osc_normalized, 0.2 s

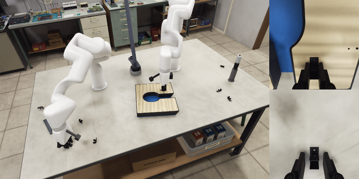R 547 -604 27, -1 0 -100, 81 -58 -1, 34. L 344 104 67, -1 1 -100, -96 29 1, 16. Camera 1276 -384 923, -74 21 -64, 32 95 -6

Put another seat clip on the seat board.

[0.000, -0.005, -0.002, 0.000, 0.000, 0.000, 0.79, 0.000, 0.000, 0.000, 0.000, 0.000, 0.000, 0.79]
